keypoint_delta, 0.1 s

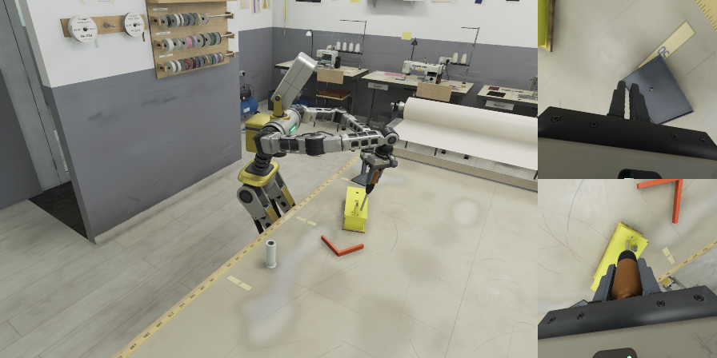R 450 723 1321, -16 99 5, -88 -12 -47, 33. L 537 904 1749, -8 98 -18, 8 18 98, 8. Base. Camera 982, 0 48 88, 100 -1 0

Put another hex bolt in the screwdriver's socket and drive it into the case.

R500500501471495483529503514 L516518514519501534508508526
